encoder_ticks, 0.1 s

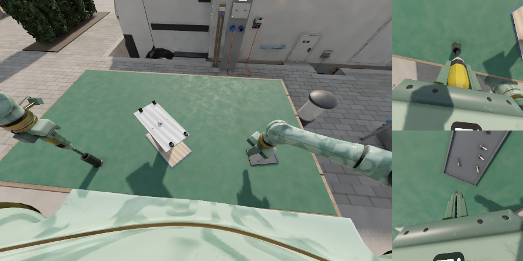R joints 53 50 -84 98 86 -72 115, 398 -235 68, 1 17 -98, -72 -69 -13, 2. L joints 22 104 -47 108 114 -69 28, 297 541 236, 1 0 -100, 1 -100 0, 33. Torso joints 412. Base. Head 5 57. Camera 112 7 676, 54 5 -84, 9 -100 0
2652,2621,1094,3163,3031,1232,3354,2,2300,3234,1508,3280,3347,1265,2370,33,412,0,0,2048,2109,2694

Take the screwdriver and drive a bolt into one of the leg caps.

2658,2629,1097,3185,3072,1286,3157,0,2304,3235,1595,3275,3415,1161,2407,0,413,0,0,2048,2110,2694
